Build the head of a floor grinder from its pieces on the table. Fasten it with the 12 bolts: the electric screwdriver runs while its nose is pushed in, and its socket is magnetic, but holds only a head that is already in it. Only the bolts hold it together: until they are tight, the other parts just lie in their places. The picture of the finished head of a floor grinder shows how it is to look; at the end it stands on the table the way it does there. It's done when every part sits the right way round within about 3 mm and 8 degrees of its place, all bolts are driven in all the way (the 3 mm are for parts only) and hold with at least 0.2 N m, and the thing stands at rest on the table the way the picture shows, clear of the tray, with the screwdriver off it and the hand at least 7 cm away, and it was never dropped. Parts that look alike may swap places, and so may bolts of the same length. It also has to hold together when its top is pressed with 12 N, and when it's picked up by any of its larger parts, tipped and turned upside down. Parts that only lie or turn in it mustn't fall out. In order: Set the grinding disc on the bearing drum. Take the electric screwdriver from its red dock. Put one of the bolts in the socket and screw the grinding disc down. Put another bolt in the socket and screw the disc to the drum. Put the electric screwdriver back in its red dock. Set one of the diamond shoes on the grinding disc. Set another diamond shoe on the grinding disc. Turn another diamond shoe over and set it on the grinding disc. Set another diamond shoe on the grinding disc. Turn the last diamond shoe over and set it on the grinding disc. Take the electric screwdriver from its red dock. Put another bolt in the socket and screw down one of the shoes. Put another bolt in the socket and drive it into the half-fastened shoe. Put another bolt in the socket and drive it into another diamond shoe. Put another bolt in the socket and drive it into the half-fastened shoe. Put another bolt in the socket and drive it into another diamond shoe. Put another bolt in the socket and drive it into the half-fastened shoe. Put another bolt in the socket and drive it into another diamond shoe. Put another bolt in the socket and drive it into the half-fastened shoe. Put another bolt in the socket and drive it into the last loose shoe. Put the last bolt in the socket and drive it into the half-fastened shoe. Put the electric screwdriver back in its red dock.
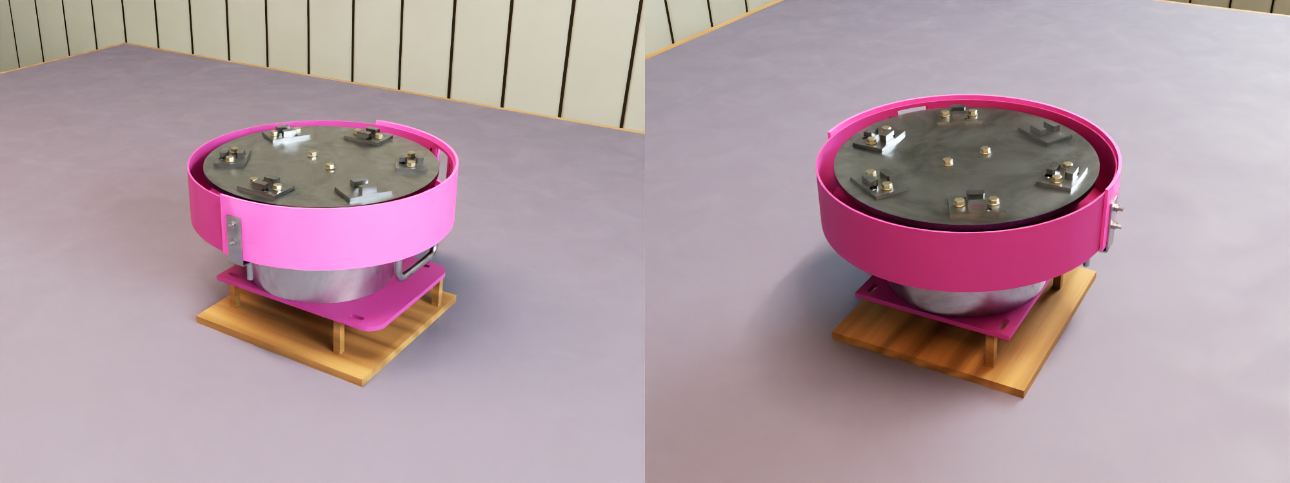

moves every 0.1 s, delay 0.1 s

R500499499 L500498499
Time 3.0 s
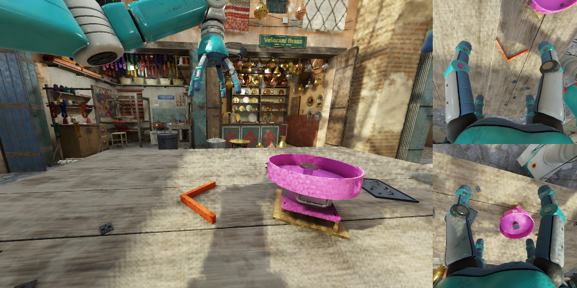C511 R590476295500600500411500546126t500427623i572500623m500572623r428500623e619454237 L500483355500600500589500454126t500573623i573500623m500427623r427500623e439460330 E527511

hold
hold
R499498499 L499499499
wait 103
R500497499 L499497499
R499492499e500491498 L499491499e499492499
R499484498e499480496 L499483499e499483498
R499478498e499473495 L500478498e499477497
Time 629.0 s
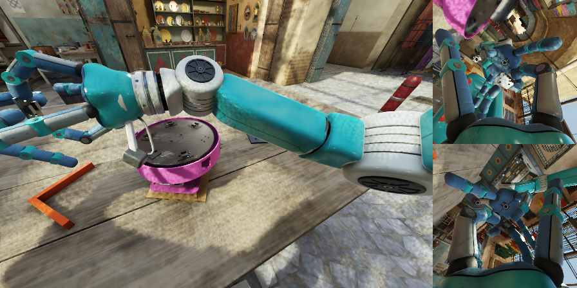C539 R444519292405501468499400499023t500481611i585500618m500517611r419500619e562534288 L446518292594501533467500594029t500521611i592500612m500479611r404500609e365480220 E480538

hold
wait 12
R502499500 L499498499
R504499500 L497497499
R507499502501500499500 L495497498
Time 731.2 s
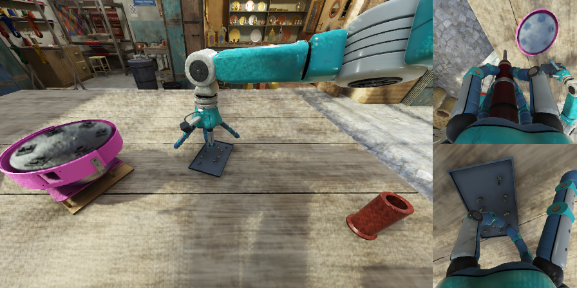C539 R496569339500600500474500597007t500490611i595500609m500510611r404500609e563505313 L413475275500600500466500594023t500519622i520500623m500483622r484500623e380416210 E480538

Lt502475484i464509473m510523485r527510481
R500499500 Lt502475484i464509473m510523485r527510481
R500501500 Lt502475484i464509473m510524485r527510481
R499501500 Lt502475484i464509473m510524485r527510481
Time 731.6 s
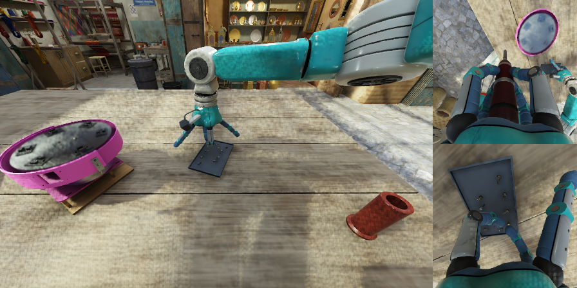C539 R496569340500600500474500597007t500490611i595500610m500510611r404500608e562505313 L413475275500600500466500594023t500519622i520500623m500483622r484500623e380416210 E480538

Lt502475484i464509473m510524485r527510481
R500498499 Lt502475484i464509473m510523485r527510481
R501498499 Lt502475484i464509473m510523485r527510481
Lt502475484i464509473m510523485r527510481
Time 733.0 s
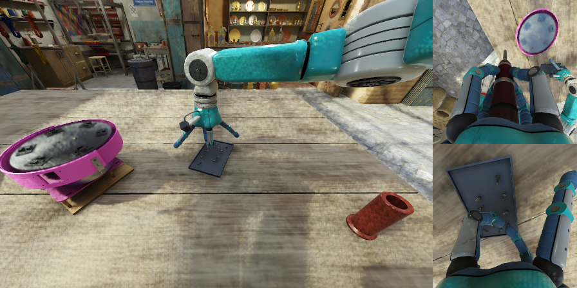C539 R496569340500600500474500597007t500490611i595500610m500510611r404500608e562505313 L413475275500600500466500594023t500519622i520500623m500483622r484500623e380416210 E480538

Lt502475484i464509473m510523486r527510482
R500501499500501500500 Lt502475484i464509473m510523486r527510482
R499504498500502500500 Lt502475484i464509473m510523486r527510482
R499507498500502500500 Lt502475484i464509473m510523486r527510482
R500509499500502500500 Lt502475484i464509473m510523486r527510482
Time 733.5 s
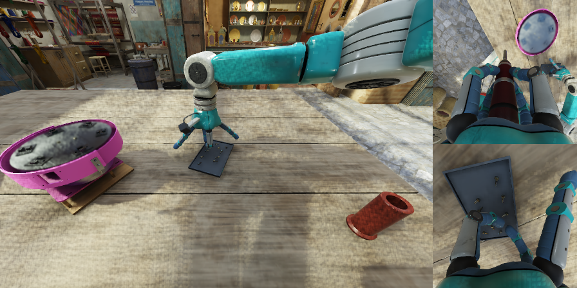C539 R495571339500600500476500597007t500490611i595500610m500510611r404500608e561506313 L413475275500600500466500594023t500519622i520500623m500483622r484500623e380416210 E480538

R501508499500502500500 Lt502475484i464509473m510523486r527510482
R501506498501502500500 Lt502475484i464509473m510523486r527510482
R500505497 Lt502475484i464509473m510523486r527510482
R500504497500501500500 Lt502475484i464509473m510523486r527510482
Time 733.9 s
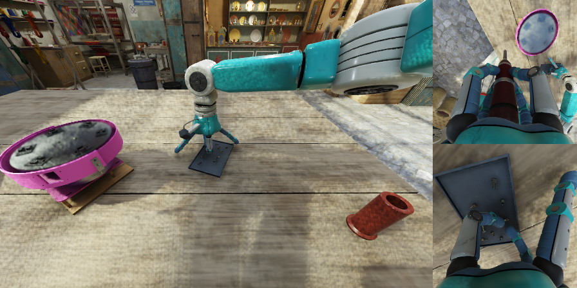C539 R495575339500600500479500598007t500490611i595500610m500510611r404500608e561508312 L413475275500600500466500594023t500519622i520500623m500483622r484500623e380416210 E480538

R501503499 Lt502475484i464509473m510523486r527510482
R500502500 Lt502475484i464509473m510523486r527510482
R500503500 Lt502475484i464509473m510523486r527510482
R500503500 Lt502475484i464509473m510523486r527510482
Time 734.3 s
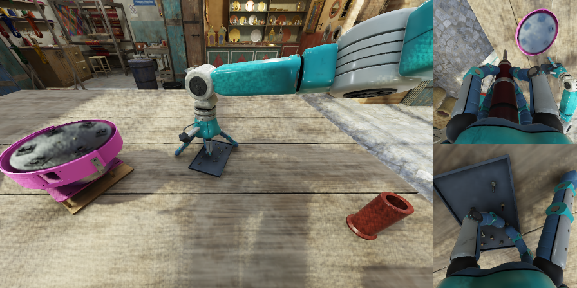C539 R495577339500600500480500598007t500490611i595500610m500510611r404500608e560509311 L413475275500600500466500594023t500519622i520500623m500483622r484500623e380416210 E480538

R501502499 Lt502475484i464509473m510523486r527510482
R501502499m500501501 Lt502475484i464509473m510523486r527510482
Rt500504501m500496501 Lt502475484i464509473m510523486r527510482
Lt502475484i464509473m510523486r527510482
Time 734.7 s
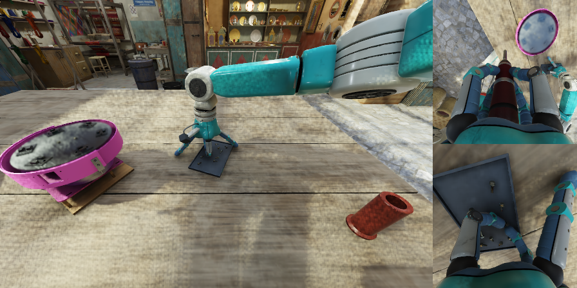C539 R495578339500600500480500598005t500491610i595500610m500509610r404500608e560509311 L413476275500600500466500594023t500519622i520500623m500483622r484500623e380416210 E480538

Lt502475484i464509473m510523486r527510482
Rt500499501m500500501 Lt502475484i464509473m510523486r527510482
R501502499t500501499i501500499m500497498r501500501 Lt502475484i464509473m510523486r527510482
Rt500502498i499500501m500496497r503500503 Lt502475484i464509473m510523486r527510482
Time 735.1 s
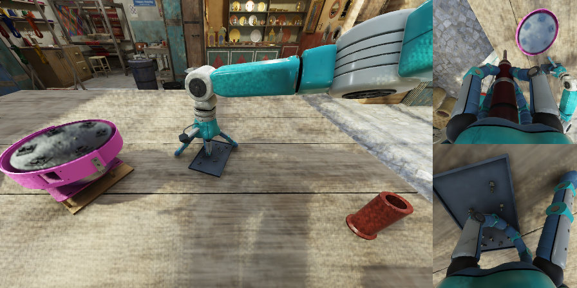C539 R495578339500600500480500598000t500494610i595500610m500506610r404500608e560509311 L413476275500600500466500594023t500519622i520500623m500483622r484500623e380416210 E480538

R501500499i498500502r504500503 Lt502475484i464509473m510523486r527510482
R501496498i497500502r505500504 Lt502475484i464509473m510523486r527510482
R501491498r505500504 Lt502475484i464509473m510523486r527510482
R501484499t500503498i498500502m500495497r505500504 Lt502475484i464509473m510523486r527510482
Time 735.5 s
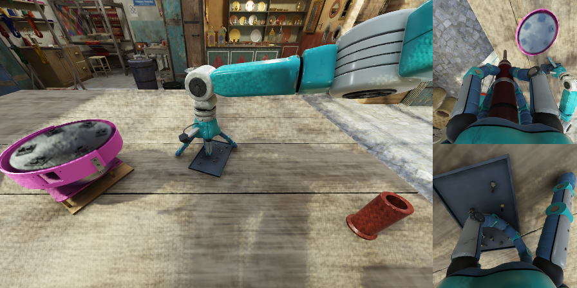C539 R495577339500600500479500598000t500494610i592500612m500506610r408500612e560509311 L413476275500600500466500594023t500519622i520500623m500483622r484500623e380416210 E480538

R501482499t500504498i495500504r505500504 Lt502475484i464509473m510523486r527510482
R500488499m500494496r505500504 Lt502475484i464509473m510523486r527510482
Rt500505497m500493495r505500503 Lt502475484i464509473m510523486r527510482
Rt500505496m500491494r503500502 Lt502475484i464509473m510523486r527510482
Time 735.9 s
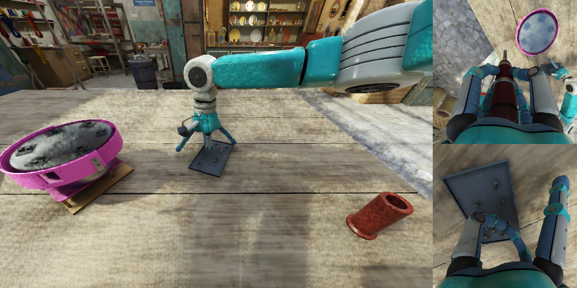C539 R495572339500600500480500598000t500495610i588500615m500506610r413500616e561507312 L413475275500600500466500594023t500519622i520500623m500483622r484500623e380416210 E480538

Rt500506496m500490493 Lt502475484i464509473m510523486r527510482
R501498499t500506495i498500501m500489492r503500502 Lt502475484i464509473m510523486r527510482
Rt500507495r504500502 Lt502475484i464509473m510523486r527510482
Ri497500502 Lt502475484i464509473m510523486r527510482
Ri496500502r503500501 Lt502475484i464509473m510523486r527510482
Rr503500502 Lt502475484i464509473m510523486r527510482
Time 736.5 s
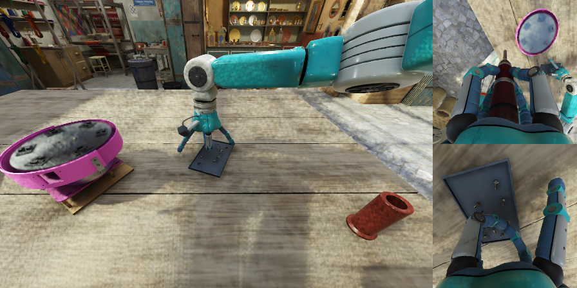C539 R495572339500600500480500598000t500495610i585500617m500506611r419500619e562507312 L413475275500600500466500594023t500519622i520500623m500483622r484500623e380416210 E480538

Rr504500502 Lt502475484i464509473m510523486r527510482
Ri497500502m500489491r504500502 Lt502475484i464509473m510523486r527510482
Ri496500502r502500501 Lt502475484i464509473m510523486r527510482
Rr502500500 Lt502475484i464509473m510523486r527510483
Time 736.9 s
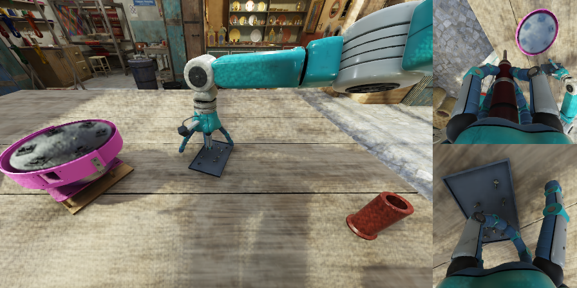C539 R495572339500600500480500598000t500495611i581500620m500506611r423500621e562507312 L413475275500600500466500594023t500519622i520500623m500483622r484500623e380416210 E480538

Ri498500501r501500500 Lt502475484i464509473m510523486r527510483
Ri499500500 Lt502475484i464509473m511523486r527510483
Ri499500500 Lt502475484i463509473m511523486r527510483
Lt502475484i463509473m511523486r527510483
Ri498500501 Lt502475484i463509473m511523486r527510482
Lt502475484i464509473m511523486r527510482
Lt502475484i464509473m511523486r527510482
Lt502475484i464509473m511523486r527510482
Lt502475484i463509473m511523486r527510483
Lt502475484i463509473m511523486r527510483
Lt502475484i463509473m511523486r527510482
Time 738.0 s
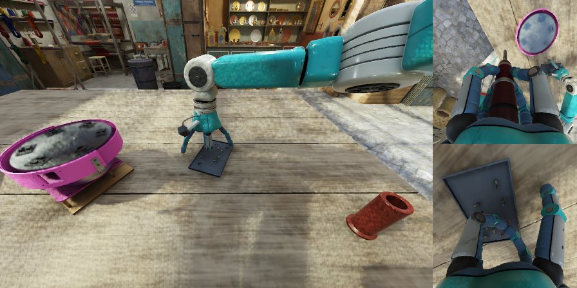C539 R495572339500600500480500598000t500495611i575500622m500506611r425500622e562507312 L413476275500600500466500594023t500519622i520500623m500483622r484500623e380416210 E480538

Lt502475484i464509473m511523486r527510482
Lt502475484i464509473m511523486r527510482
Lt502475484i464509473m511523486r527510482
Lt502475484i463509473m511523486r527510483
Lt502475484i463509473m511523486r527510483
Lt502475484i463509473m511523486r527510482
Lt502475484i464509473m511523486r527510482
Lt502475484i464509473m511523486r527510482
Lt502475484i464509473m511523486r527510482
Lt502475484i463509473m511523486r527510482
Lt502475484i463509473m511523486r527510482
Lt502475484i463509473m511523486r527510482
Lt502475484i464509473m511523486r527510482
Lt502475484i464509473m511523486r527510482
Lt502475484i464509473m511523486r527510482
Lt502475484i463509473m511523486r527510482
Lt502475484i463509473m511523486r527510482
Lt502475484i463509473m511523486r527510482
Lt502475484i464509473m511523486r527510482
Lt502475484i464509473m511523486r527510482
Lt502475484i463509473m511523486r527510482
Lt502475484i463509473m511523486r527510482
Lt502475484i463509473m511523486r527510482
Lt502475484i464509473m511523486r527510482
Lt502475484i464509473m511523486r527510482
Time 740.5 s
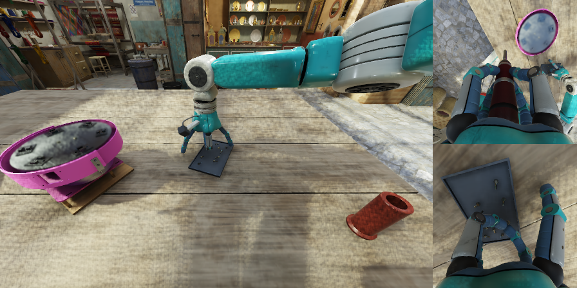C539 R495572339500600500480500598000t500495611i575500622m500506611r425500622e562507312 L413476275500600500466500594023t500519622i520500623m500483622r484500623e380416210 E480538

Lt502475484i463509473m511523486r527510482
Lt502475484i463509473m511523486r527510482
Lt502475484i463509473m511523486r527510482
Lt502475484i464509473m511523486r527510482
Lt502475484i464509473m511523486r527510482
Lt502475484i463509473m511523486r527510482
Lt502475484i463509473m511523486r527510482
Lt502475484i463509473m511523486r527510482
Lt502475484i464509473m511523486r527510482
Lt502475484i464509473m511523486r527510482
Lt502475484i463509473m511523486r527510482
Lt502475483i463509472m511523486r527510482
Lt502475484i463509473m511523486r527510482
Lt502475484i464509473m511523486r527510482
Lt502475485i464509473m511523486r527510482
Lt502475485i464509473m511523486r527510482
R500495499 L502499500t502475485i463509473m511523486r527510482
R500490499 L506502502501500498500t502475484i463509472m511523486r527510482
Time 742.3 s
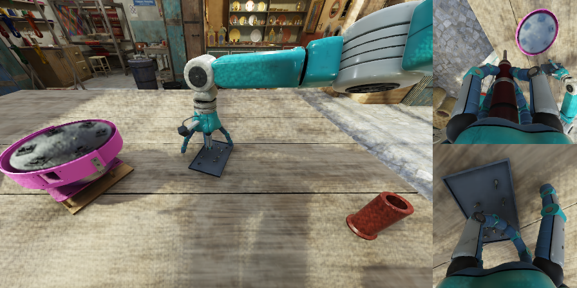C539 R495572338500600500480500598000t500495611i575500622m500506611r425500622e562507312 L413476275500600500466500594023t500519622i520500623m500483622r484500623e380416210 E480538

R500485497499500503500 L512507504502500495500t502475484i463509473m511523486r527510482
R500481494497499506500e514494505 L518513507503500492500t502475484i464509473m511523486r527510482
R500482490495499509500 L524518509504500490500t502475484i464509473m511523486r527510482
R500485486494499512500 L527520511505501488500t502475484i463509472m511523486r527510482
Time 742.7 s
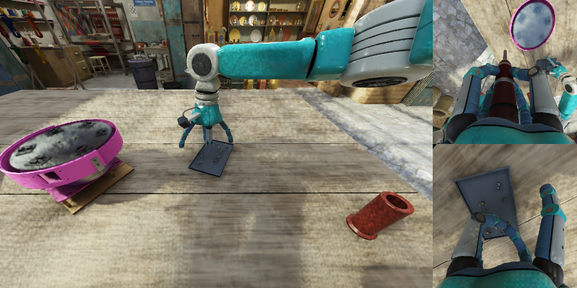C539 R495566337494600497479502598000t500495611i575500622m500506611r425500622e565505313 L419481278509600504466500594023t500519622i520500623m500483622r484500623e380417213 E480538

R500487484493499514500t500506495 L528520512506501487500t502475484i463509472m511523486r527510482
R500487484492499515500 L528520511506501487500t502475484i463509473m511523486r527510482
R499487484492499516500 L528521510505500488500t502475484i464509473m511523486r527510482e498508514
R499486484492500516500 L528522510505500488500t502475484i464509473m511523486r527510482
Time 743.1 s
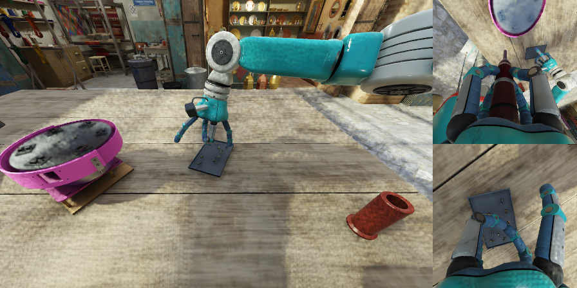C539 R494561330473595486476508597000t500495611i575500622m500506611r425500622e575508312 L432491284528595511467499594023t500519622i520500623m500483622r484500623e378421218 E480538

R500485483492500515500 L530523510506501487500t502475484i464509473m511523486r527510482
R501486483493499515500 L530524510506501487500t502475484i463509472m511523486r527510482
R500487484493499516500 L529524509506500487500t502475484i463509473m511523486r527510482
R499487485492499516500 L528523509506500488500t502475484i464509473m511523486r527510482
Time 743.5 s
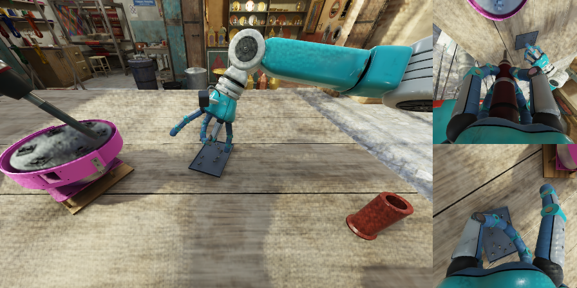C539 R494555323452584476473512596000t500495611i575500622m500506611r425500622e585513308 L446503289545587518468498595023t500519622i520500623m500483622r484500623e378427227 E480538

R499487485493499515500 L529523510506501489500t502475484i464509473m511523486r527510482
R499488483493499515500 L531523512505501491500t502475484i464509473m511523486r527510482
R499490483493500515500 L532521513503500494500t502475484i464509473m511523486r527510482
R499491485494500514500 L531515512t502475484i464509473m511523486r527510482e526499533
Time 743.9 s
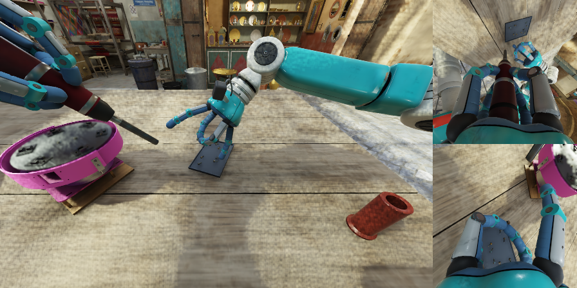C539 R492550315434568466469516594000t500495610i575500622m500506611r425500622e591519302 L459514294558578523468496595023t500519622i520500623m500483622r484500623e380435238 E480538

R499492488495499511500 L527508511t502475484i464509473m511523486r527510482
R499494491496499508500 L522502511t502474483i464509473m511523486r527510482
R499497494498500504500 L515498509t502474483i464509473m511523486r527510482
L509496506t502475484i464509473m511523486r527510482
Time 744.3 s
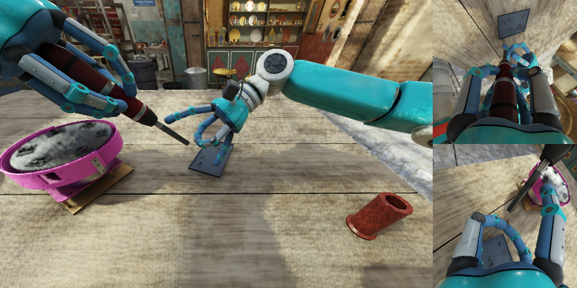C539 R491548311425554462465518592000t500495610i575500622m500506611r425500622e594524296 L470518299559577523468496595023t500519622i520500623m500483622r484500623e390435250 E480538

L504496503t502475484i464509473m511523486r527510482
R501497499 Lt502475484i464509473m511523486r527510482
L500497499t502474483i464509473m511523486r527510482
Lt502474483i464509473m511523486r527510482
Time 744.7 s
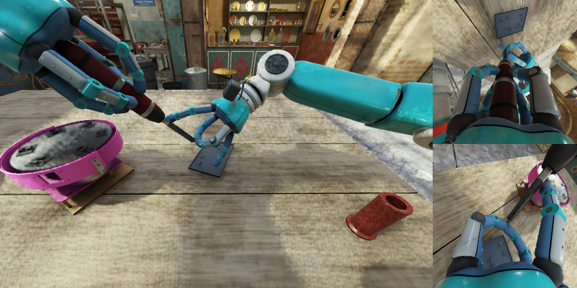C539 R492547310425554462466517592000t500495610i575500622m500506611r425500622e594524295 L472517301559577524468496595023t500519622i520500623m500483622r484500623e392435252 E480538

Lt502475484i464509473m511523486r527510482
Lt502475484i464509473m511523486r527510482
Lt502475484i464509473m511523486r527510482
Lt502475484i464509473m511523487r527510482
Lt502474484i464509473m511523487r527510482
Lt502474483i464509473m511523486r527510482
Lt502474484i464509473m511523486r527510482
Lt502475484i464509473m511523486r527510482
Lt502475484i464509473m511523486r527510482
Lt502475484i464509473m511523486r527510482
Lt502475484i464509473m511523486r527510482
Lt502475484i464509473m511523486r527510482
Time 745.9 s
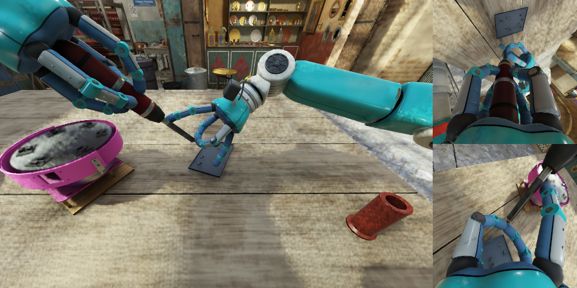C539 R492547310425554462466517592000t500495610i575500622m500506611r425500622e594524295 L472517301559577524468496595023t500519622i520500623m500483622r484500623e392435252 E480538

Lt502475484i464509473m511523486r527510482
Lt502475484i464509473m511523486r527510482
Lt502475484i464509473m511523486r527510482
Lt502475484i464509473m511523486r527510482
Lt502475484i464509473m511523486r527510482
Lt502475484i464509473m511523486r527510482
Lt502475484i464509473m511523486r527510482
Lt502475484i464509473m511523486r527510482
Lt502475484i464509473m511523486r527510482
Lt502475484i464509473m511523486r527510482
Lt502475484i464509473m511523486r527510482
Lt502475484i464509473m511523486r527510482
Lt502475484i464509473m511523486r527510482
Lt502475484i464509473m511523486r527510482
Lt502475484i464509473m511523486r527510482
Lt502475484i464509473m511523486r527510482
Lt502475484i464509473m511523486r527510482
Lt502475484i464509473m511523486r527510482
Lt502475484i464509473m511523486r527510482
Lt502475484i464509473m511523486r527510482
Lt502475484i464509473m511523486r527510482
L500497499503504501500t502475484i464509473m511523486r527510482
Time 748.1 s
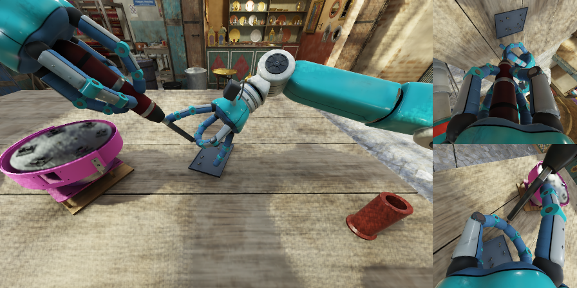C539 R492547310425554462466517592000t500495610i575500622m500506611r425500622e594524295 L472517301559577524468496595023t500519622i520500623m500483622r484500623e392435252 E480538

L501497499509512504500t502475484i464509473m511523486r527510482
L501498499515522507500t502475484i464509473m511523486r527510482
Rm500489490 L501498498521531510500t502475484i464509473m511523486r527510482
R500499499 L500498498525535512500t502475484i464509473m511523486r527510482
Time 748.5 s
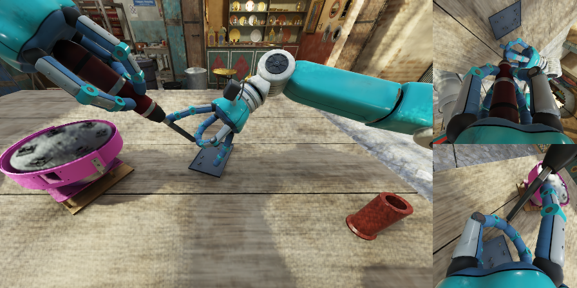C539 R492547310425554462466517592000t500495610i575500622m500506611r425500622e594524295 L472517300559578522493478597023t500519622i520500623m500483622r484500623e391437252 E480538

L501498498526536513500t502475484i464509473m511523486r527510482
L501498498523533512500t502474484i464509473m511523486r527510482
L501498499518526509500t502474483i464509473m511523486r527510482
L500497499512517505500t502475484i464509473m511523486r527510482
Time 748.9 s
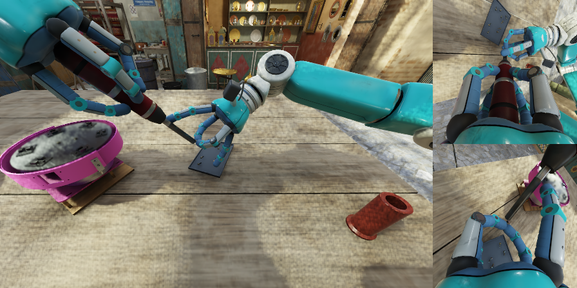C539 R492548310425554462466517592000t500495610i575500622m500506611r425500622e594524295 L472518300555581521545450574023t500519622i520500623m500483622r484500623e388442252 E480538

L500498499505508502500t502475484i464509473m511523486r527510482
Lt502475484i464509473m511523486r527510482
Lt502475484i464509473m511523486r527510482
Lt502475484i464509473m511523486r527510482
Lt502475484i464509473m511523486r527510482
Lt502475484i464509473m511523486r527510482
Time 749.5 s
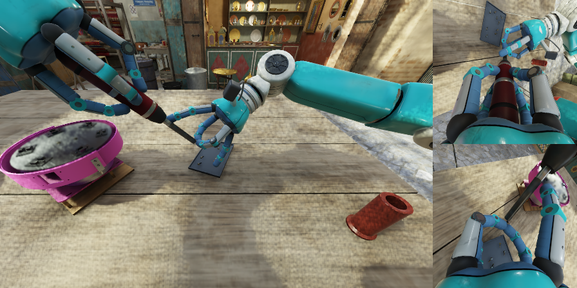C539 R492548310425554462466517592000t500495610i575500622m500506611r425500622e594524295 L472518300555581521554446564023t500519622i520500623m500483622r484500623e388444252 E480538

Lt502475484i464509473m511523486r527510482
Lt502475484i464509473m511523486r527510482
Lt502475484i464509473m511523486r527510482
Lt502475484i464509473m511523486r527510482
L500497499t502475484i464509473m511523486r527510482
Lt502475484i464509473m511523486r527510482
Lt502475484i464509473m511523486r527510482
Lt502475484i464509473m511523486r527510482
Lt502475484i464509473m511523486r527510482
L500497499503503502500t502475484i464509473m511523486r527510482
L500498499509512505500t502475484i464509473m511523486r527510482
L500498498516523507500t502475484i464509473m511523486r527510482
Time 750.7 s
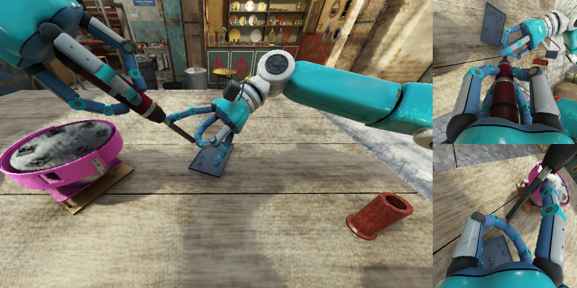C539 R492548310425554462466517592000t500495610i575500622m500506611r425500622e594524295 L472518300554581522558445560023t500519622i520500623m500483622r484500623e388444252 E480538

L499499499521531510500t502475484i464509473m511523486r527510482
L499499499525535512500t502475484i464509473m511523486r527510482e500503500
L500499499526537512500t502475484i464509473m511523486r527510482
L501499499523534511500t502475484i464509473m511523486r527510482
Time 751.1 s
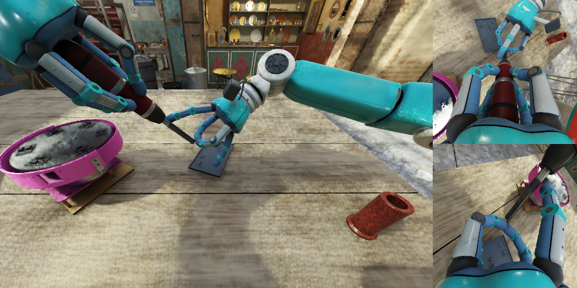C539 R492547310425554462466517592000t500495610i575500622m500506611r425500622e594524295 L472518300552582523583445506023t500519622i520500623m500483622r484500623e387445252 E480538

L500499499518525508500t502475484i464509473m511523486r527510482
L500498499512517505500t502475484i463509473m511523486r527510482
Lt502475484i464509473m511523486r527510482
L500498500501502501500t502475484i464509473m511523486r527510482
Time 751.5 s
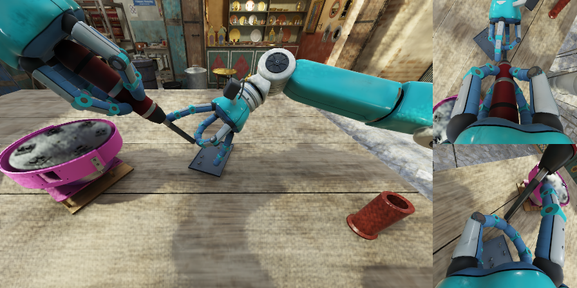C539 R492547310425554462466517592000t500495610i575500622m500506611r425500622e594524295 L471518300552582525584458465023t500519622i520500623m500483622r484500623e387447252 E480538

Lt502475484i464509473m511523486r527510482
Lt502475485i464509473m511523486r527510482
Lt502475484i464509473m511523486r527510482
Lt502475484i464509473m511523486r527510482
Lt502475484i464509473m511523486r527510482
Lt502475484i464509473m511523486r527510482
Lt502475484i464509473m511523486r527510482
Lt502475484i464509473m511523486r527510482
Lt502475484i464509473m511523486r527510482
Lt502475484i464509473m511523486r527510482
Lt502475484i464509473m511523486r527510482
Lt502475484i464509473m511523486r527510482
Lt502475484i464509473m511523486r527510482
L500497499t502475484i464509473m511523486r527510482
L500495501t502475484i464509473m511523486r527510482
L500494502t502475484i464509473m511523486r527510482
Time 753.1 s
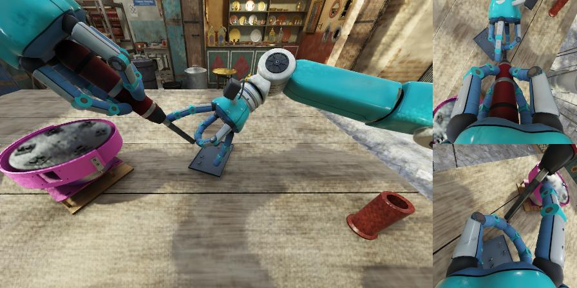C539 R492547310425554462466517592000t500495610i575500622m500506611r425500622e594524295 L471518300551582524584458465023t500519622i520500623m500483622r484500623e387447252 E480538

L501496502t502475484i464509473m511523486r527510482
R500498500 L502499501t502475484i464509473m511523486r527510482
Lt502475484i464509473m511523486r527510482
Lt502475484i464509473m511523486r527510482
